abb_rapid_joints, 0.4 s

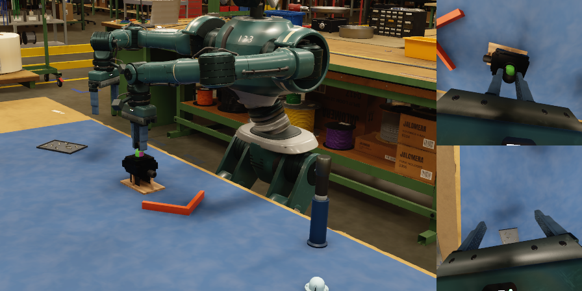R joints 84 74 -80 120 -90 94 -74, 374 -321 940, 0 0 -100, 87 49 0, 104. L joints 92 3 -100 89 -89 81 88, 405 -63 883, 0 1 -100, 5 -100 -1, 27. Torso joints 359. Base. Camera 1232 1306 1377, -60 -74 -30, -78 63 2
T_ROB_R: MoveAbsJ [83.6,74.3,-80.1,120.3,-89.7,94.3,-73.5], vmax, fine, tool0;
T_ROB_R: g_MoveTo 103.7;
T_ROB_L: MoveAbsJ [91.6,3.3,-99.6,89.1,-88.7,81.1,88.3], vmax, fine, tool0;
T_ROB_L: g_MoveTo 27.2;
Set_torso [358.7];
Set_base [0.0,0.0,0.0];

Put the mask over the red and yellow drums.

T_ROB_L: MoveAbsJ [91.1,3.6,-99.5,88.9,-88.7,80.5,87.8], vmax, fine, tool0;
T_ROB_L: g_MoveTo 0.1;
Set_base [0.1,0.0,0.0];
